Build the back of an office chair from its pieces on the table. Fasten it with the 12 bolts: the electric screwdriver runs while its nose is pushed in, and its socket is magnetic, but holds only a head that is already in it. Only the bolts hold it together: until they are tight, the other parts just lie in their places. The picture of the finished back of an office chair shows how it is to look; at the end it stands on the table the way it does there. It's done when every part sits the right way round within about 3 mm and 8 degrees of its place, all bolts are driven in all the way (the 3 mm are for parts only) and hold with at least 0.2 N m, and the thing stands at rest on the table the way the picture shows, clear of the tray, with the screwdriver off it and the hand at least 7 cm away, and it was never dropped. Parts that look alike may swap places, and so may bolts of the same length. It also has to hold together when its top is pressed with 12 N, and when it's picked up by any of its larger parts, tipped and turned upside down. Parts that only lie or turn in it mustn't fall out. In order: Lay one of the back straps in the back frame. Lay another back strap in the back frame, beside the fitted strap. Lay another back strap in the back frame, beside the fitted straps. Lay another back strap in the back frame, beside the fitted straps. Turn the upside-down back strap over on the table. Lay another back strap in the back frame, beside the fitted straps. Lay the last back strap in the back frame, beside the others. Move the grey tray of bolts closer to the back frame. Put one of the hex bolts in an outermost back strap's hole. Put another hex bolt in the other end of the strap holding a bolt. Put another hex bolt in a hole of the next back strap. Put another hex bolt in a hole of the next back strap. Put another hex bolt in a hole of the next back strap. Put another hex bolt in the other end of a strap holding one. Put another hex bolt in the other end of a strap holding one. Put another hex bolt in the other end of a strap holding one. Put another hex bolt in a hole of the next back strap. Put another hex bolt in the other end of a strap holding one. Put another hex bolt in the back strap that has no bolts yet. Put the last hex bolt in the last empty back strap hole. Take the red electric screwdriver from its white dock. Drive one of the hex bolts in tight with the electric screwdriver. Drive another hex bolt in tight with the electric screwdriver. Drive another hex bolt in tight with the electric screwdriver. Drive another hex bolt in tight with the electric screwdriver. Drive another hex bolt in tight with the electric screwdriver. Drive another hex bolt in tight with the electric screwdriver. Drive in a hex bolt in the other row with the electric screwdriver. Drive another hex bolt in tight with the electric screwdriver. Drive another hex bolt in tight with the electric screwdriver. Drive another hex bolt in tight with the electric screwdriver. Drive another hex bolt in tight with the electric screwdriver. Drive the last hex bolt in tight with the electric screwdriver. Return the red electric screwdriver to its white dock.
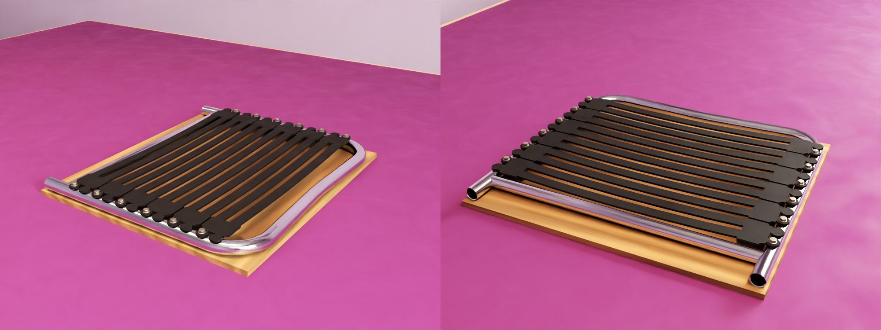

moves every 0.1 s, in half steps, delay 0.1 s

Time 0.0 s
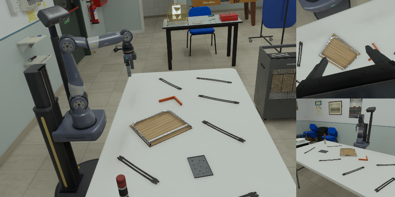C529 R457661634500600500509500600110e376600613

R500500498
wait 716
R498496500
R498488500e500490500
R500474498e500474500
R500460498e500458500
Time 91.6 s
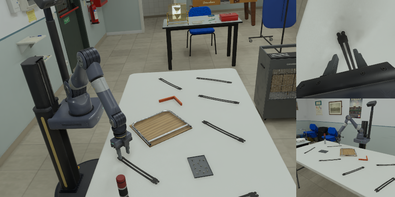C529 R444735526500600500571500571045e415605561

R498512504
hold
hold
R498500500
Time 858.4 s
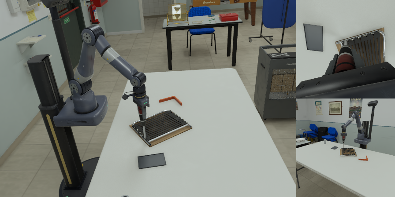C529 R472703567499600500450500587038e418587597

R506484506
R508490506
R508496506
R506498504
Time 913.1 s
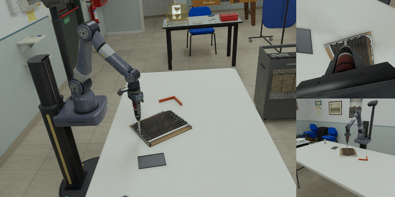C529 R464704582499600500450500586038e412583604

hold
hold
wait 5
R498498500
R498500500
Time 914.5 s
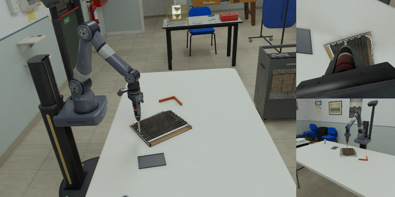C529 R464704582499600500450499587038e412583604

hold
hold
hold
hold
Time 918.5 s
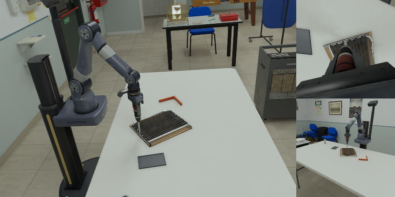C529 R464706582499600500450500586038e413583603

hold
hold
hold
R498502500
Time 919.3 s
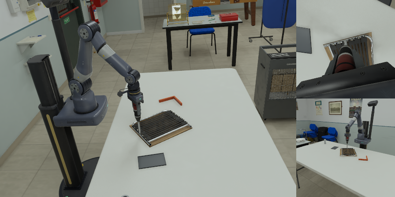C529 R464705582499600500447500585038e412583604

hold
hold
R498498498
hold
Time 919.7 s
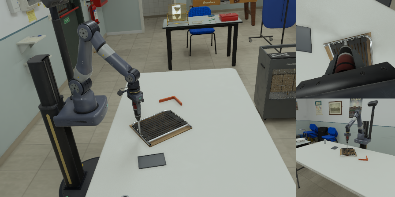C529 R464704582499600500446500584038e412583604

hold
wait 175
R498494502500502500500
R498488504500508500500
R500486504504508506500
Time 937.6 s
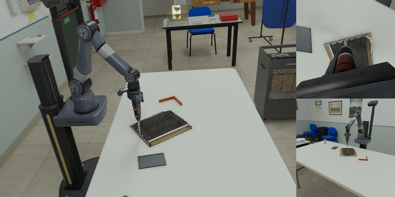C529 R464703582499600500447500585038e411582604

R506490504511504514500
R508494502515502517500
R508498502517500517500
R502500506513500513500
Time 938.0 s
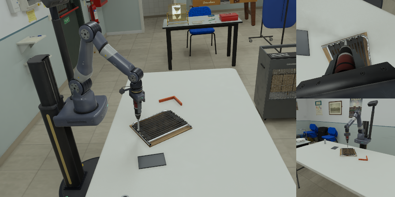C529 R465702582491599507451490586038e415584603

R498500506
R494500506
R494500504
R496502502
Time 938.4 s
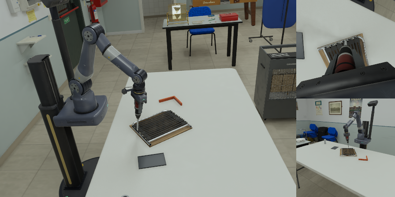C529 R465702584485598512451482586038e418586601

hold
hold
R500498500
hold
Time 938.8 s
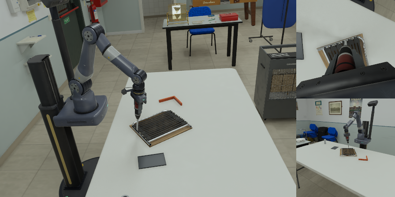C529 R465703584485598512451482586038e418586601

hold
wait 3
R498498500
R500500502
R500500502
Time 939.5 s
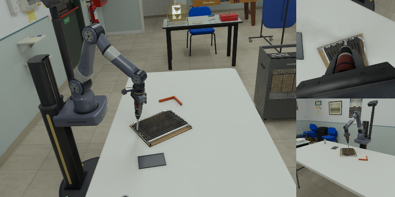C529 R465703584485598512451482586038e418586601

R498500500
R498500500
R498500500
R498500500
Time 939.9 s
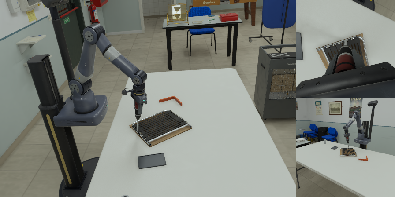C529 R465704584485598512451482586038e419586601

hold
R492496504496500496500
R486494511494500490500
R481494513491500488500
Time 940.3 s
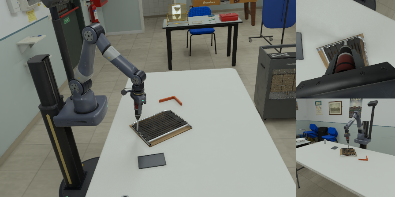C529 R464704585487599510451485586038e418586601

R479496513489500488500
R479496515487500489500
R479496517489500488500
R486498511494500492500
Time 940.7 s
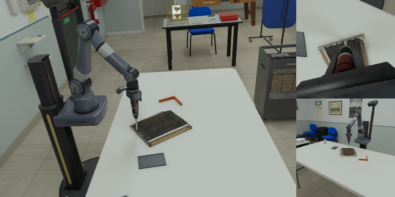C529 R460704588497600502450497587038e411582606

hold
R498498498500500502500
hold
R498498500
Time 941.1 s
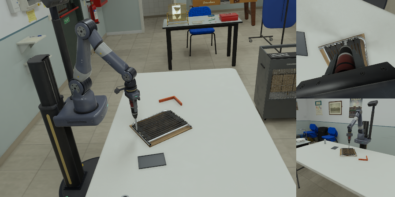C529 R459704589500600501450499587038e408581608

hold
hold
hold
hold
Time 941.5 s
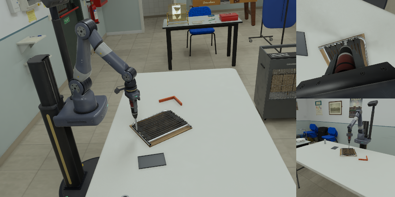C529 R459704589500600500450500587038e408581608

R500498498
hold
R500498498
R502498498
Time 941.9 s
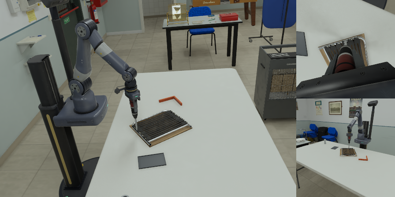C529 R459704589499600501450499587038e408581607

hold
R500500498
R500502500
R500504500
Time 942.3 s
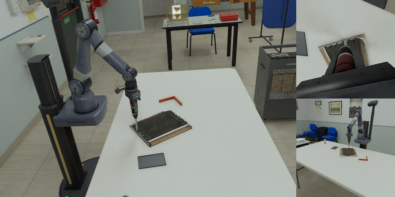C529 R459704589499600500450499587038e408581607

R500506500
R500506500
R500506500
hold
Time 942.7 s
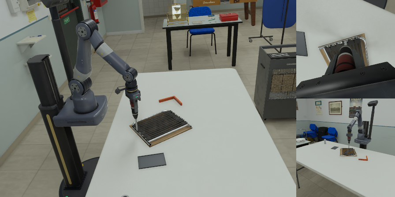C529 R460705589499600500450499587038e409581607

R498506498
hold
hold
hold
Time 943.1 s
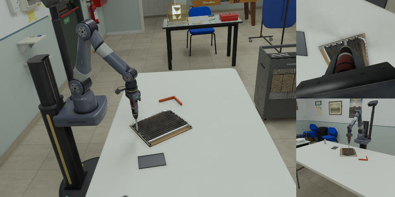C529 R460705589499600501450499587038e409581607

R496504500
hold
hold
hold
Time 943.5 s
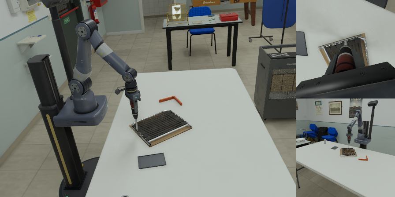C529 R459705589500600500450499587038e409581607

R498506500
hold
hold
R498506500
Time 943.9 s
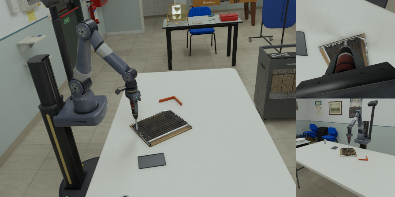C529 R460705589499600500450499587038e409581607

hold
hold
hold
hold
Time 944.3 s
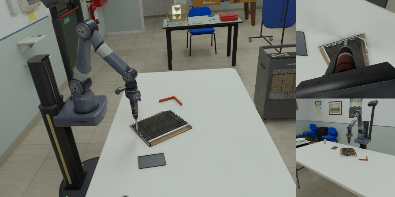C529 R460705589499600500450499587038e410581607

R498506500
hold
hold
R496506502
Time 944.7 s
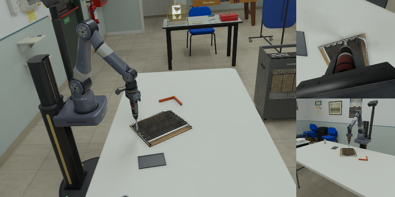C529 R460706589499600500450499587038e410581607

hold
R498506500
hold
hold
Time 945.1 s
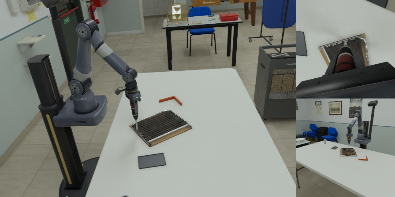C529 R460706589499600500450500587038e410581607

hold
hold
hold
hold
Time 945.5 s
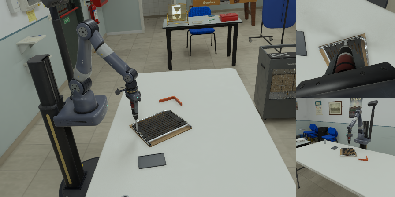C529 R460706589499600500450500586038e410581607

hold
hold
R498502500500498500500
R498496502500494500500
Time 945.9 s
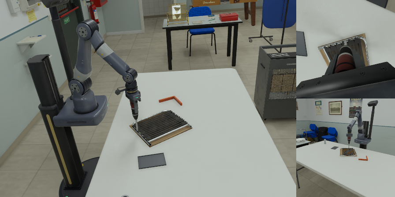C529 R460706589499600500450500587038e410581607

R498490502500490500500
R496488500
R496486500
hold
